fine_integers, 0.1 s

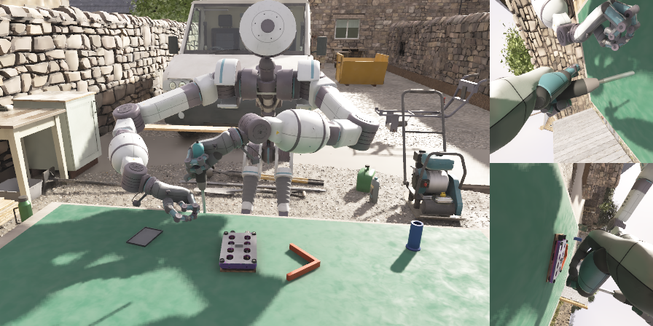R 797 -200 104, 69 59 -43, -65 76 0, 0, tips 24 50 133, 28 65 135, 9 55 82. L 913 -163 307, 86 -32 -40, 36 93 3, 0, tips 85 -118 97, 30 -39 89, 7 -40 73. Base. Camera 1878 126 689, -94 -12 -33, -13 99 0
79685,-20015,10382,-7037,19184,4517,0,2424,4973,13289,2779,6539,13485,886,5538,8165,91257,-16346,30710,3837,19484,-2087,0,8475,-11824,9746,3031,-3861,8930,722,-4013,7280,0,0,0

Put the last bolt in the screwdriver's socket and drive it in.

79706,-17261,11214,-5686,18011,4962,0,2398,5216,13160,2795,6341,13380,886,5547,8166,88975,-17651,31238,4260,19510,-2954,0,8294,-11830,9779,3110,-3876,8250,720,-4518,7103,0,-1,2
